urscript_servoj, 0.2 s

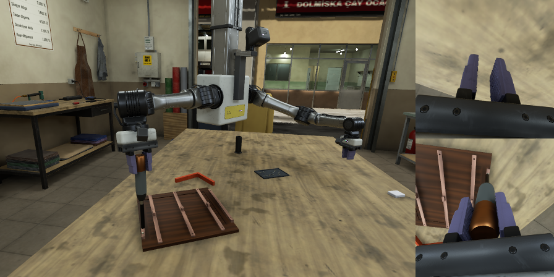R joints 110 96 -101 63 88 -86 162, 322 -820 990, 19 -5 -98, -25 -97 0, 30. L joints 67 25 -63 61 64 -94 87, 663 227 844, 0 0 -100, -83 55 0, 20. Torso joints 273. Base. Camera 854 -1177 1235, -62 75 -25, 77 64 2
servoj([1.9171, 1.6761, -1.7593, 1.1073, 1.5276, -1.4991, 2.8228]) # right
rq_move(173) # right
servoj([1.1728, 0.4392, -1.1046, 1.0732, 1.1191, -1.6396, 1.5174]) # left
rq_move(201) # left
set_torso([0.273])
set_base([0.000, 0.000, 0.0000])

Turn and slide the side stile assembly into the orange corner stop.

servoj([1.9174, 1.6793, -1.7535, 1.1008, 1.5248, -1.5035, 2.8132]) # right
rq_move(255) # right
servoj([1.1730, 0.4382, -1.1047, 1.0721, 1.1189, -1.6391, 1.5173]) # left
set_base([0.000, 0.000, 0.0004])
